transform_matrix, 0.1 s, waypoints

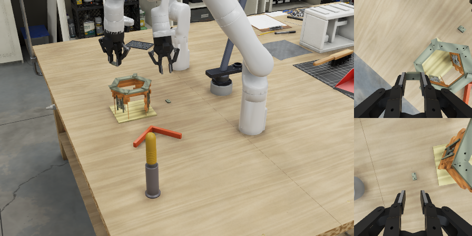R 259 -37 149, 0 23 -97, 97 -22 -6, 30. L 474 -46 222, -1 -25 -97, -63 76 -19, 28. Camera 864 1395 827, -36 -78 -51, -91 42 0
right matrix: 0.226 0.974 -0.005 0.259 0.949 -0.219 0.226 -0.037 0.219 -0.055 -0.974 0.149; gripper: 0.030
left matrix: -0.780 -0.625 -0.010 0.474 -0.603 0.757 -0.253 -0.046 0.166 -0.191 -0.967 0.222; gripper: 0.028

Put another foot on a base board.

right matrix: 0.072 0.997 0.003 0.260 0.995 -0.072 0.063 -0.018 0.063 -0.002 -0.998 0.099
left matrix: -0.852 -0.524 -0.006 0.470 -0.523 0.850 -0.070 -0.053 0.042 -0.056 -0.998 0.197; gripper: 0.019
